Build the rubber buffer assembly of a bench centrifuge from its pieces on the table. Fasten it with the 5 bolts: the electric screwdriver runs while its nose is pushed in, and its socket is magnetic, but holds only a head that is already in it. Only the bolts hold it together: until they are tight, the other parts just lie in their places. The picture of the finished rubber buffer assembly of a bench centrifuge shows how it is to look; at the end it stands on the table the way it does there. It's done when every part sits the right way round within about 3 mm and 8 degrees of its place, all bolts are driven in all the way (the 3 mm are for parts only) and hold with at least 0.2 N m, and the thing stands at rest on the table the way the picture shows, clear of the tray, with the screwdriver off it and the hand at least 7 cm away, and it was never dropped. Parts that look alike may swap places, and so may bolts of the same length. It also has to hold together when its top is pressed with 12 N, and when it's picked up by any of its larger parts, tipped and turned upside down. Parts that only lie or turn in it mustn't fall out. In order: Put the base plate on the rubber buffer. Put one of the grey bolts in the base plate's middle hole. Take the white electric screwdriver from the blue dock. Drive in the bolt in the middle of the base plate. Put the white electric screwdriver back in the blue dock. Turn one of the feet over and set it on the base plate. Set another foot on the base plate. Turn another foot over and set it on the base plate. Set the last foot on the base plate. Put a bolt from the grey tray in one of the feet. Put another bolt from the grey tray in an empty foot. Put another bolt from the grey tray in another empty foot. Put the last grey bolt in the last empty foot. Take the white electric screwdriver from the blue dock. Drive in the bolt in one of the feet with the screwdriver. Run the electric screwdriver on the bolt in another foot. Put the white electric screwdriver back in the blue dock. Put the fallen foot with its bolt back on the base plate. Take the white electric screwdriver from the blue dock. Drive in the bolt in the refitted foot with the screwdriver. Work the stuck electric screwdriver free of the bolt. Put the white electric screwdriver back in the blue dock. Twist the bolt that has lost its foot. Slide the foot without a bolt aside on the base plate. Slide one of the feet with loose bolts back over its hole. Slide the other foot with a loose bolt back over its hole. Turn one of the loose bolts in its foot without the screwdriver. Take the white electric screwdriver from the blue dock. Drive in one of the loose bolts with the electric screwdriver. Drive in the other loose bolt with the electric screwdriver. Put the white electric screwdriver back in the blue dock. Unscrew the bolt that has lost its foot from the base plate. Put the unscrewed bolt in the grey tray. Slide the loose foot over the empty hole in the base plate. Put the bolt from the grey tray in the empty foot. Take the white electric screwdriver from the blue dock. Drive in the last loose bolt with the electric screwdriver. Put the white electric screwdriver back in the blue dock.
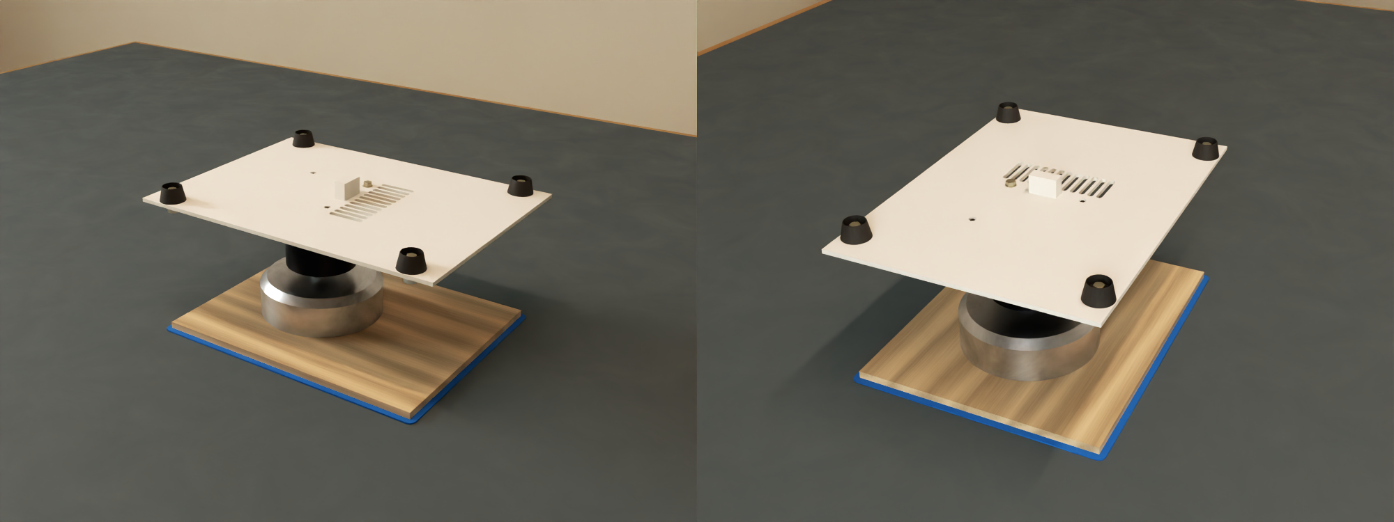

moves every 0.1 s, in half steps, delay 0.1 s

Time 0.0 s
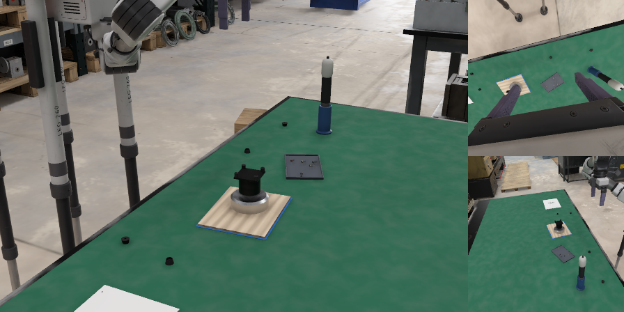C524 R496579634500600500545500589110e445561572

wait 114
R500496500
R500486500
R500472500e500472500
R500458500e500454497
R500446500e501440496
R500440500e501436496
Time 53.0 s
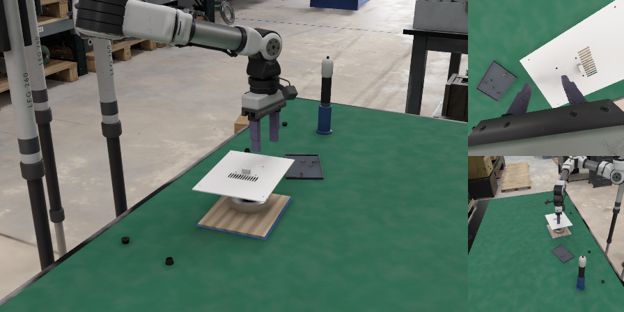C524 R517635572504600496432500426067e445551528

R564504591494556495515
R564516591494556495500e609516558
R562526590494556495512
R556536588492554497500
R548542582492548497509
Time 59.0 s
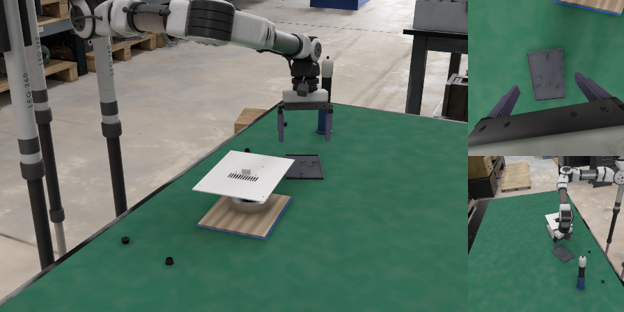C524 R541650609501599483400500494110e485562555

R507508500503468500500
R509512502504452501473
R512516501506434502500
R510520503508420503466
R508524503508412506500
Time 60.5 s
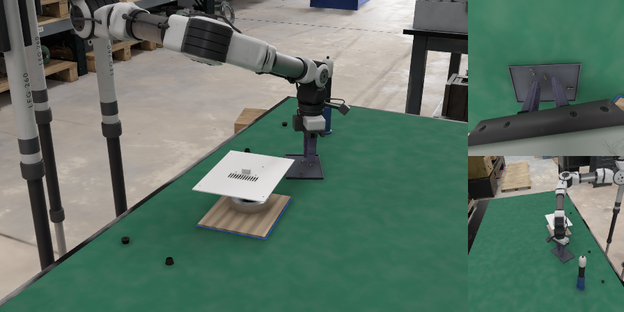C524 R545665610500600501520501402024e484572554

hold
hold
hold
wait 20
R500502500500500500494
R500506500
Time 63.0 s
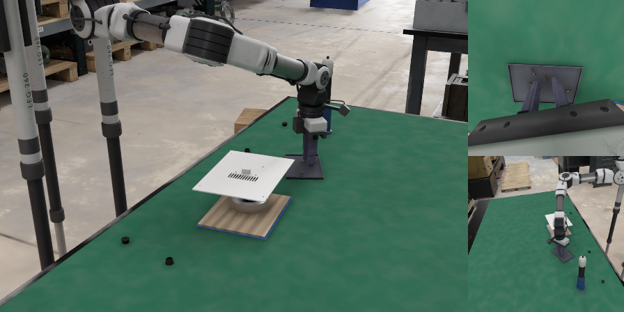C524 R545665610500600500524500403024e484572554

R500512500500498500489
R500518500
R498518499
R498514499
R498508499
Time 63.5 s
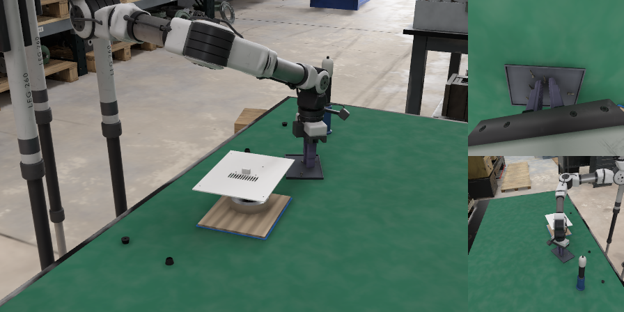C524 R545669610500600500525500403013e484574554

R500504500
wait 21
R500502500500500500487
hold
hold
hold
hold
hold
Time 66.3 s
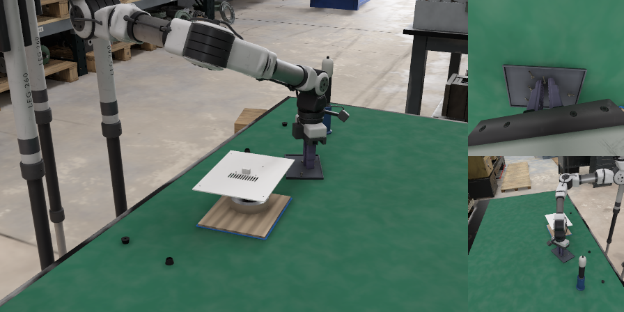C524 R545669610500600500525500403006e484574554

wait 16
R500500500
R500496500
R500492500500504500500
R500488497500516500500
R498488496500532500500
R498490496500550500500
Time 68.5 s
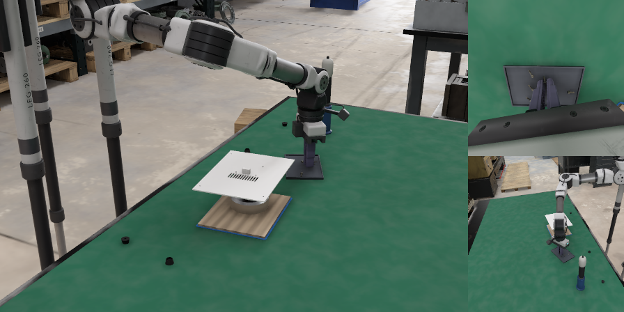C524 R545667610500600500514500401006e484573554

R498494496500566500500
R499496494500582500500
R499500492500592500500
R498502493500598500500
R496504495500596500500
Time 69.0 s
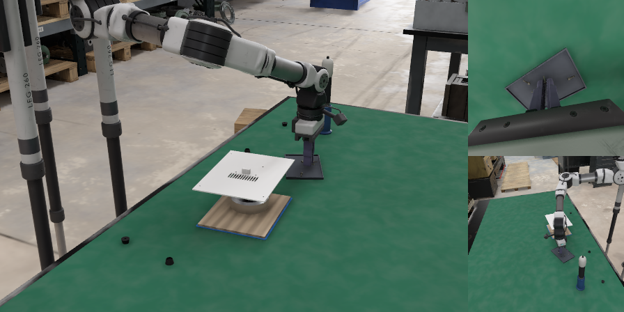C524 R544666608500600500447500415006e483573552

R498506496500586500500
R499508494500572500500
R499510494500556500500
R500510497500538500500
R500508497500520500500
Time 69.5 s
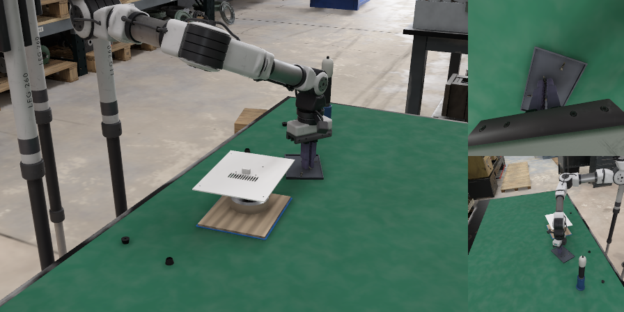C524 R544668607500600500409500458006e482574552

R500504500
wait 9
R500500500500500500518
hold
hold
hold
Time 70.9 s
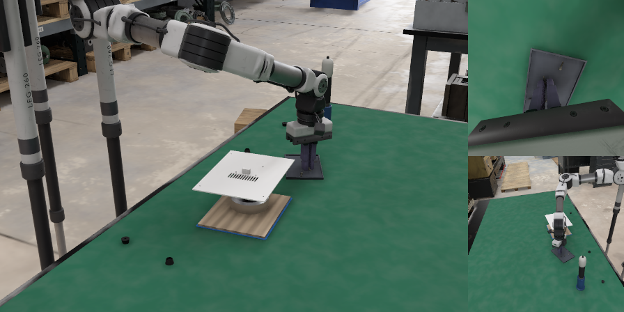C524 R544669607500600500408500460006e482575552

hold
hold
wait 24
R500498500
R500494500e496504495
R500490500498500499500
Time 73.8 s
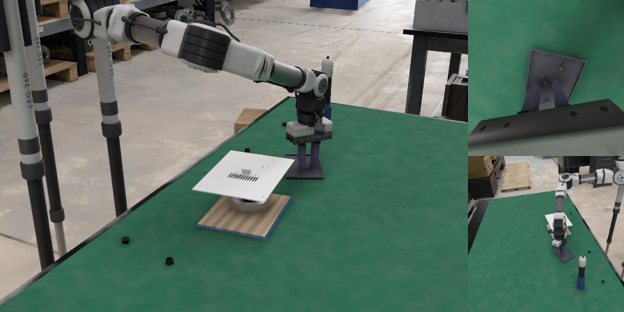C524 R544669607500600500408500460024e482575552

R498488499492500497500
R498482499485500494500
R499486502476500489500
R502486501466500485500
R503488500454500481500
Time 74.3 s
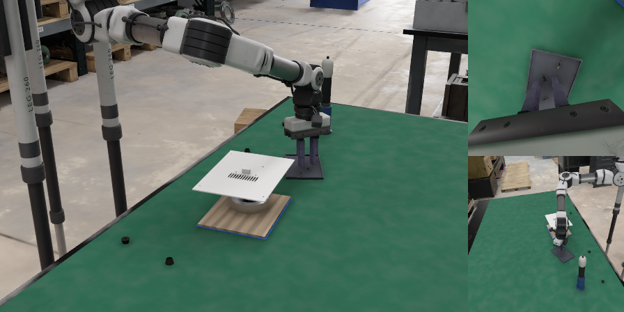C524 R544665607506599488408501460024e485569555

R501488498444500478500
R498490499438500476500
R500490497436500475500
R504492495438500473500e548516596
R504496495441500475500e537546581
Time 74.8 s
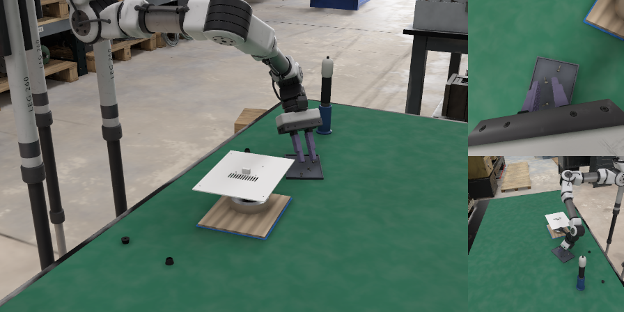C524 R544663606524579444408500460024e497565576

R501500496450502480500
R501504496459500484500
R504498495470500487500
R500502497480500493500
R498502499491500496500
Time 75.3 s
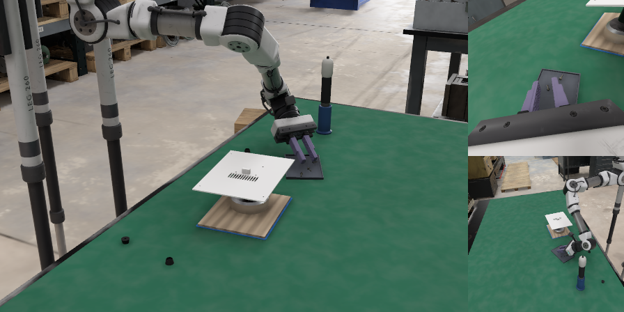C524 R544662605534549420408500461024e502574590

hold
hold
hold
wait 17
R500502500500500500495
R500506500
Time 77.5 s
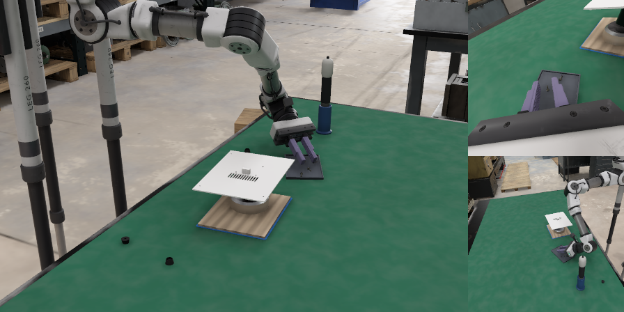C524 R544663605535547419408500460024e502574590

R500510500500500500490
R500516500
R501518498
R501516498
R502512501
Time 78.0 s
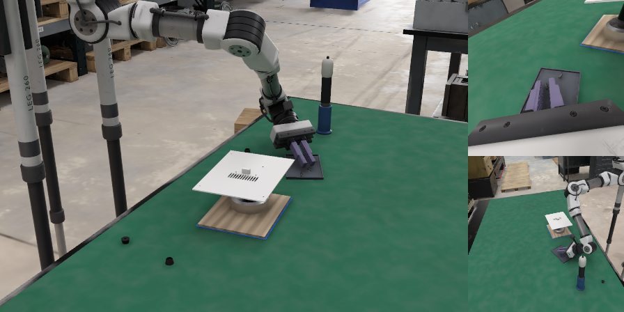C524 R544666605535547419408500460014e502577591

R502508501
hold
hold
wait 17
R500502500500498500486
hold
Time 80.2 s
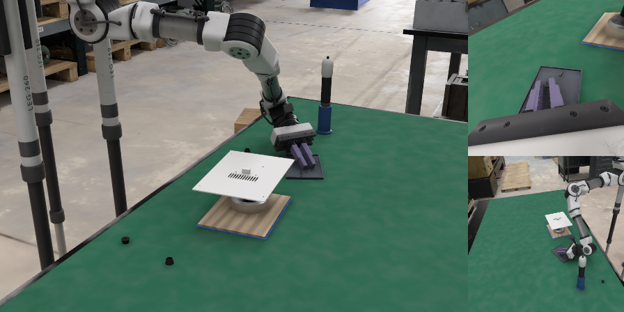C524 R545667605535547419408500460014e502577591

hold
hold
hold
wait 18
R500500500
R500496500
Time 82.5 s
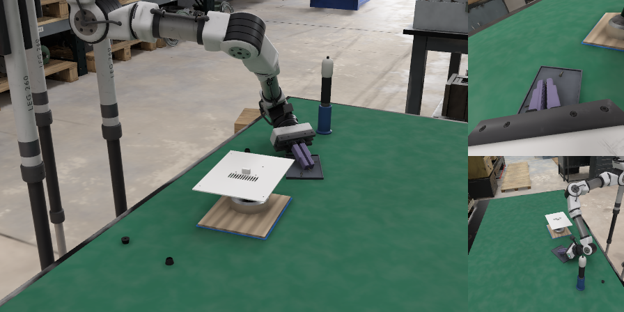C524 R545667605536547419408500460006e502577591

R500488500
R498476496502500501500
R496460492505498504500
R491444486511496506500
R484428475517492508500
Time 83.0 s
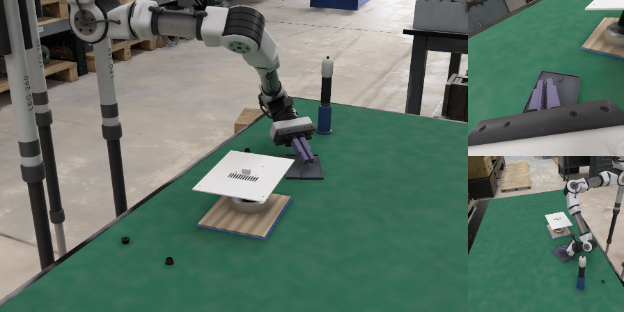C524 R544659604536550422409500458006e501570586

R475420461523488512500
R467414445532482517500
R457418430537480521500
R450430417539478525500
R445446411538478526500e354408375
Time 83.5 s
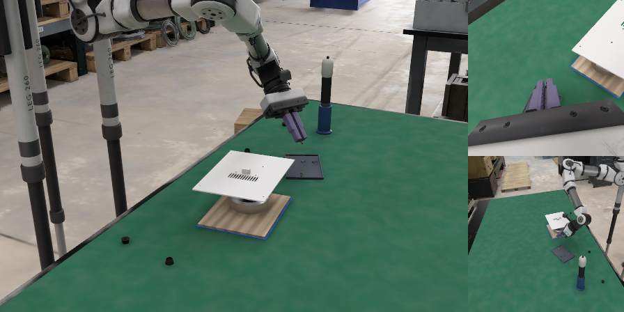C524 R535640590537574444417500445006e481544556

R439462409537478528500
R436474409537478528500e334488385
R436488402534480528500e326558379
R440500397532480527500e336578401
R444510408526484525500
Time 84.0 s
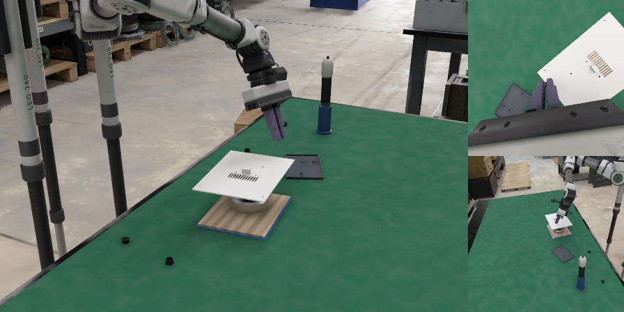C524 R520634566524594475428500430006e441545528

R454510428518486519500
R467512450510492513500
R481512468507496508500
R492508484
hold
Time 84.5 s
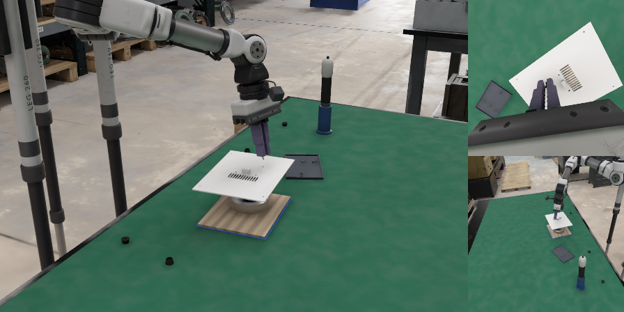C524 R512636554515598487433500426006e428547524

hold
hold
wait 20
R498502493
R494506488502500501500
R488514479503500502500
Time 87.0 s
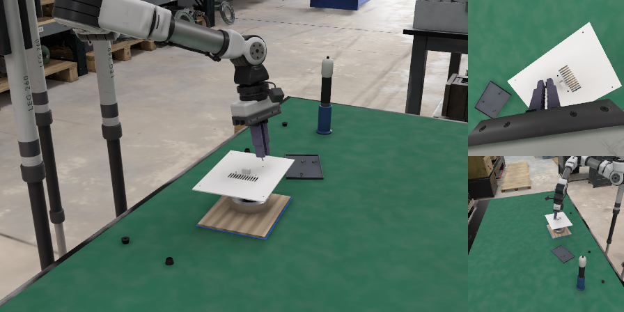C524 R512636553515598486433500426006e427548524

R486518475
R486522475500500503500
R489520482500500503500
R494516491
R498508496
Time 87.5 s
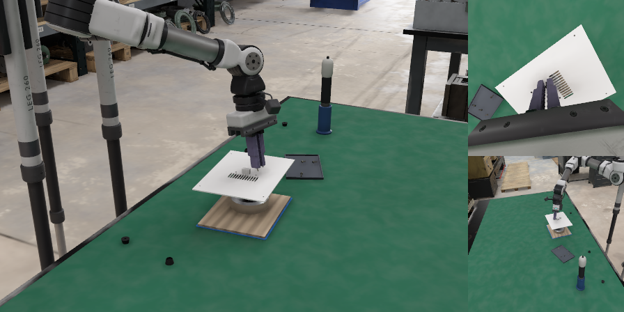C524 R509641548513598488433500426006e424550523

hold
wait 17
R500502500
R499504502
R499504502
R499504502
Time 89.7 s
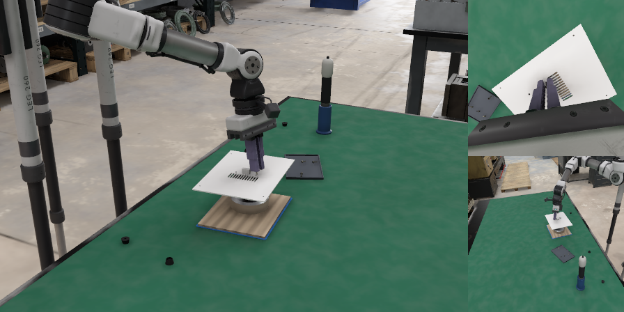C524 R509642548513598488433500426006e424551523

hold
R499502502
hold
R497500500
hold
R499500502
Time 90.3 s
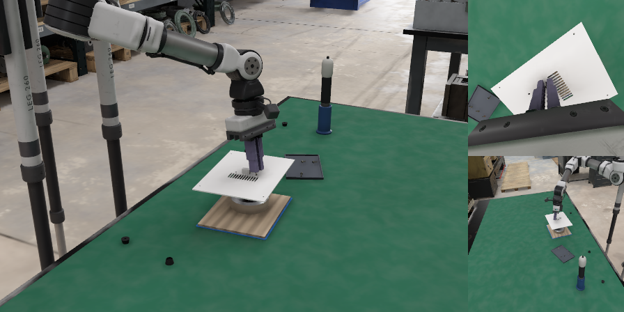C524 R508642548513598488433500426006e424551523

R499502502506498505500
R500502500512498511500
R501502498517500518500
R501502498517502520500
R501502498519500522500
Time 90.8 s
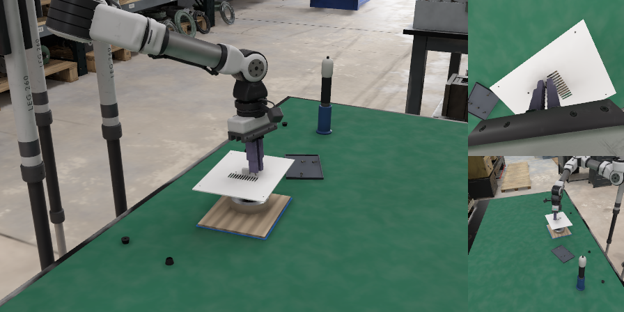C524 R508643548505600496433500425006e427553523

R501502498522500521500
R503502500522500521500
R503502500519500522500
R503504500519500522500
R503504500518500519500
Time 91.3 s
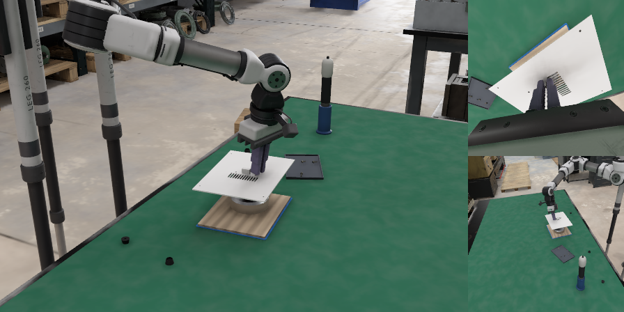C524 R509643548486598514433500426006e434559523

R503502500513500512500
R503500500505500506500
hold
hold
hold
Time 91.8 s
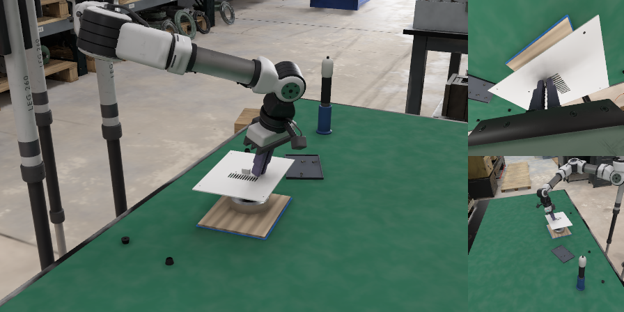C524 R509644548477595521433500426006e437561524

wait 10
R502502501
R502504501500500500514
R502506501500500500509
hold
hold
hold
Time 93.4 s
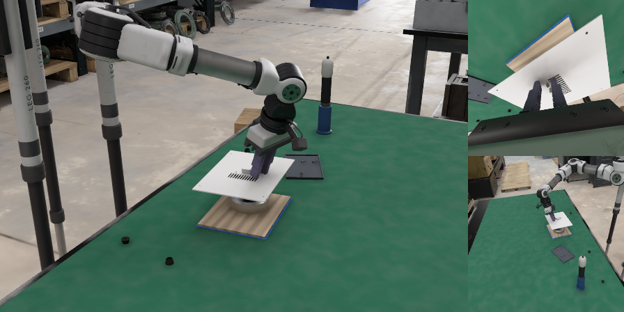C524 R510644548477595521433500426020e438561524

hold
hold
hold
hold
hold
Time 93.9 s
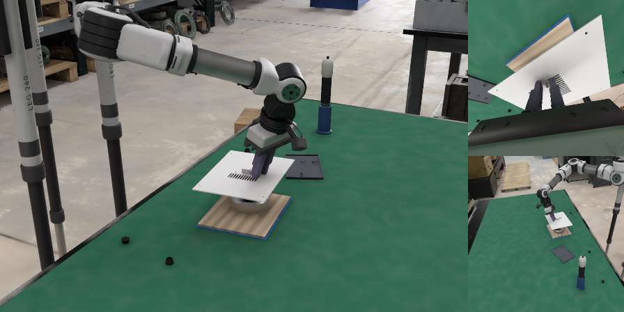C524 R509644548477595521433500426015e438561524

hold
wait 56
R500498500
R501496498
R501492498
R501488498
